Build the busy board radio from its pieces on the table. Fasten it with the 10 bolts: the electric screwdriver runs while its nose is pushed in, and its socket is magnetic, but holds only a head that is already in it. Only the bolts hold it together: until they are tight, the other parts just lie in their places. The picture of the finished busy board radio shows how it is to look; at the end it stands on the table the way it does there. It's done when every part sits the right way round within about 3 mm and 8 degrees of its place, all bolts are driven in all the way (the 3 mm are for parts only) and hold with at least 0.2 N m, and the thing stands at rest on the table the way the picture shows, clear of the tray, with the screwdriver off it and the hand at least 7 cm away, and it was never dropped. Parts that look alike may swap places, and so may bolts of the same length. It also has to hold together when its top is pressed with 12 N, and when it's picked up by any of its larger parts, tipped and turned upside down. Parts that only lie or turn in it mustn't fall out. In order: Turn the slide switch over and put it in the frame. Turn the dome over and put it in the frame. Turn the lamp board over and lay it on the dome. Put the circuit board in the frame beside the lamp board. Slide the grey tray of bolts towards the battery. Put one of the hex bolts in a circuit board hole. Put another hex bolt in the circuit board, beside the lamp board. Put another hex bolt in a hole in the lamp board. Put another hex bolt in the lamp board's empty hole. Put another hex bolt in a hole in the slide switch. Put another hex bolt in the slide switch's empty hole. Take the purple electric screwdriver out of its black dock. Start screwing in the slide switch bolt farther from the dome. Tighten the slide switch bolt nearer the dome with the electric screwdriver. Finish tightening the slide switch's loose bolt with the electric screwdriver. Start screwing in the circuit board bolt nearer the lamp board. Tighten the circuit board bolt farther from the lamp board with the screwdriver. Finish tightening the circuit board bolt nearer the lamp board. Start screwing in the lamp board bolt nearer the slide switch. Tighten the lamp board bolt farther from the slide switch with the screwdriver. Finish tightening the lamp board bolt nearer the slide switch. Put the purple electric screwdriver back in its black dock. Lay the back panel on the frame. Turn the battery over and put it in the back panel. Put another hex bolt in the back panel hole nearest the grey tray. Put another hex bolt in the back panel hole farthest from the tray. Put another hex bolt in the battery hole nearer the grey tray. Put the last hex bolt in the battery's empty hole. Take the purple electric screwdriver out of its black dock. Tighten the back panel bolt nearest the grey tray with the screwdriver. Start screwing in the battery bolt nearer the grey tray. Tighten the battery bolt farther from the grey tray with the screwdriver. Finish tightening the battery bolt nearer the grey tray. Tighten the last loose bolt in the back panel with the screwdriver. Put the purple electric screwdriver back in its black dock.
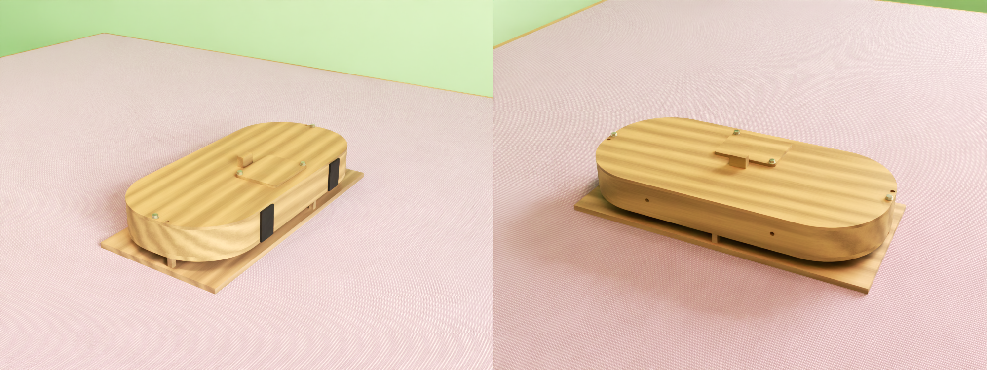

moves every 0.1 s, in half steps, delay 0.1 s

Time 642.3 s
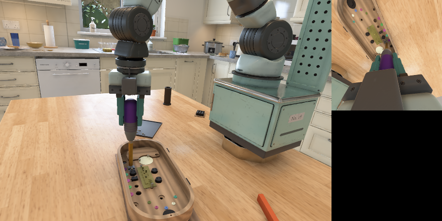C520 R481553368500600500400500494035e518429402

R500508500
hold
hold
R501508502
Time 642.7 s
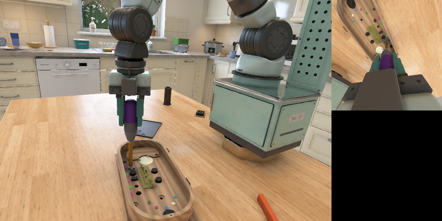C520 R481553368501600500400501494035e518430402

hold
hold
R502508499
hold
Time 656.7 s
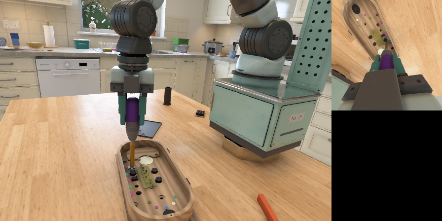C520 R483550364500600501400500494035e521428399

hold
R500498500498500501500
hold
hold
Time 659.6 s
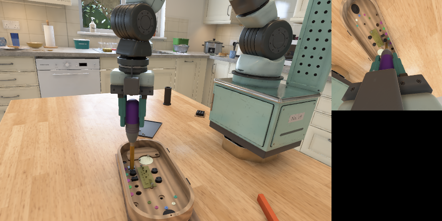C520 R483551364500600500400500494035e520429399

R500502500
R500500500
R500500500
hold
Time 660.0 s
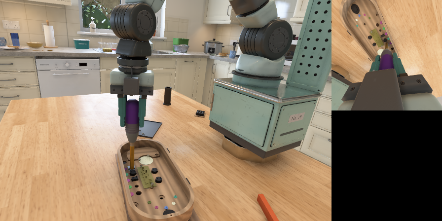C520 R483551364500600500400500494035e520429399

R500500500
hold
hold
hold
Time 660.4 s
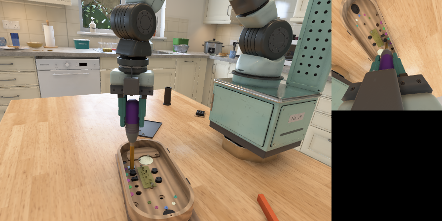C520 R483551364500600500400500494035e520429399

hold
hold
hold
hold
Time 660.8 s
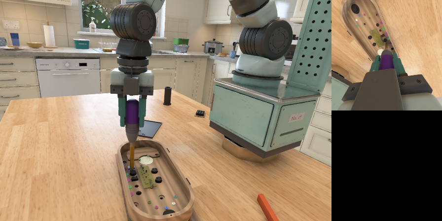C520 R483551364500600500400500494035e520429399

hold
hold
R500504500
R500506500
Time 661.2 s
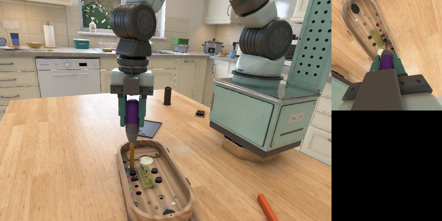C520 R483551364500600500400500494035e520429399

hold
R500506500
hold
R500506500
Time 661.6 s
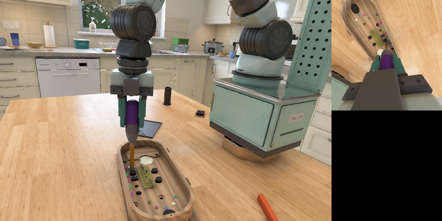C520 R483552364500600500400500494035e520429399

R501506502
hold
R500506500
R500506500
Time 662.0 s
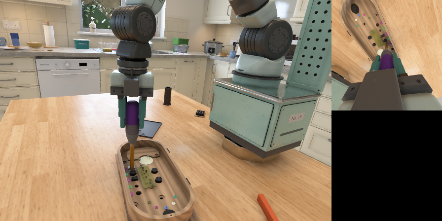C520 R483552365500600500400500494035e519429399

R500506500
hold
R500508500
hold
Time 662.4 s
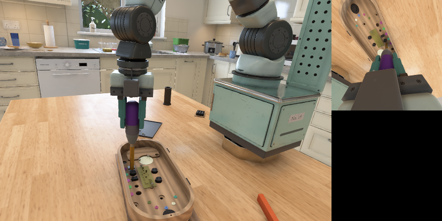C520 R483552364500600500400500494035e519429399

hold
hold
hold
R500508500
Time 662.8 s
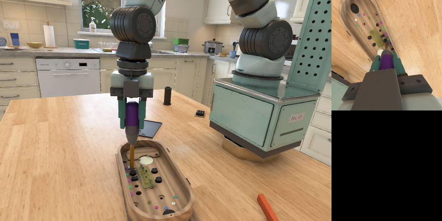C520 R483553364500600500400500494035e519429399

hold
hold
hold
hold
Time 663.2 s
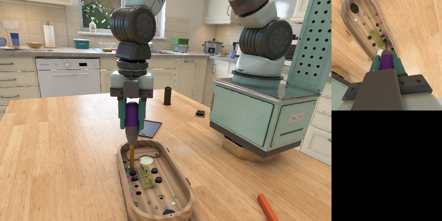C520 R483553364500600500400500494035e519430398

R501508502
hold
hold
R500506500
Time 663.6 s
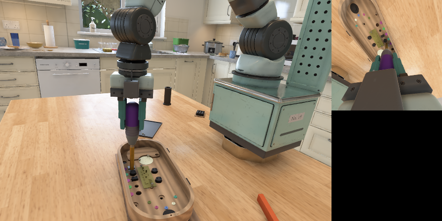C520 R483553365500600500400500494035e519430399

hold
R500508500
hold
hold
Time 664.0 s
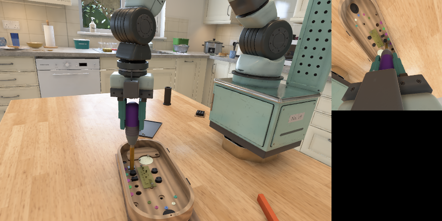C520 R483553364500600500400500494035e519430398

hold
hold
R500508500
hold
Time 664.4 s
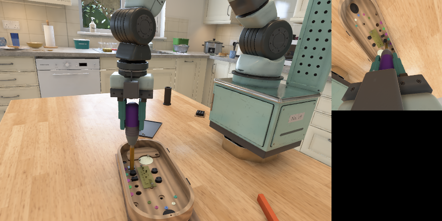C520 R483553365500600500400500494035e519430398

hold
hold
R500508500501502502500
hold
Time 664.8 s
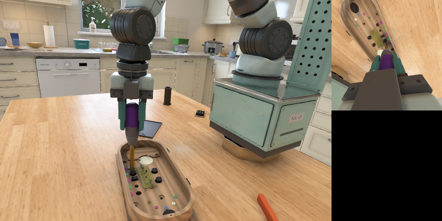C520 R483554364500600500400500493035e519430398

R501506502
hold
hold
hold
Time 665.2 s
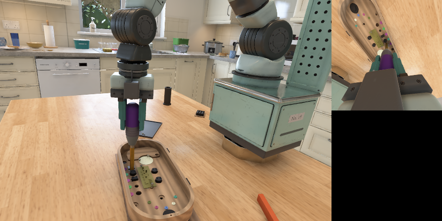C520 R483554364500600500400500494035e519430398

hold
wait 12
R498506501
R498504501501500497500
R494502500501500496500
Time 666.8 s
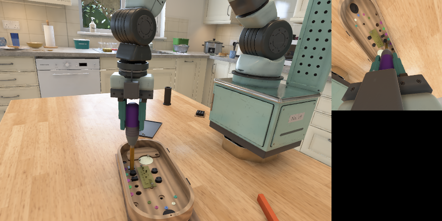C520 R483553364500600500400500494035e519430398

R489504500501500491500
R483504500502500487500
R477504500501500480500
R472506499502500476500
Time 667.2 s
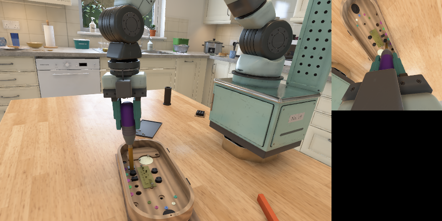C520 R480553364509600501401509493035e515432400

R470508498501500474500
R468508499501500474500
R468508499501500474500
R470506498501500474500
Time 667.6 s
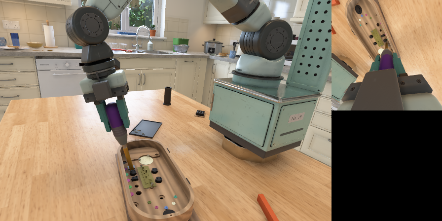C520 R474554364528596502404528493035e506443402

R471504497502500476500
R478502499500500483500
R485502499500500487500
R491502499500502494500
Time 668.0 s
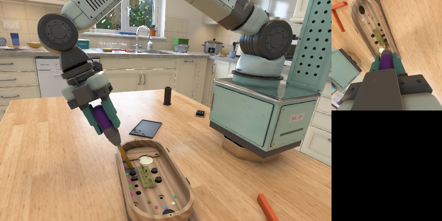C520 R468555364543590503410543494035e499455401

hold
R497494499
R494488500
R494484500
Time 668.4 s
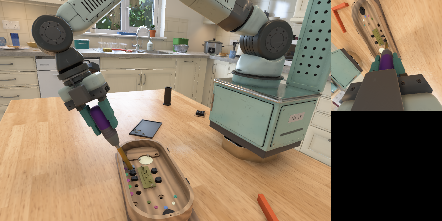C520 R467554363545589503411545494035e497458401

hold
hold
hold
hold
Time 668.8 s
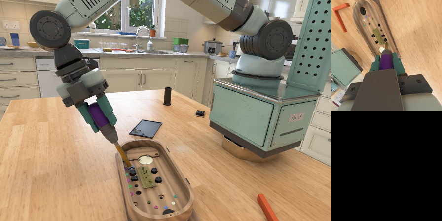C520 R467553363545589503411545494035e498457401

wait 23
R500494500
R502492499500498500500
R511488500502498506500
R520486501502498512500
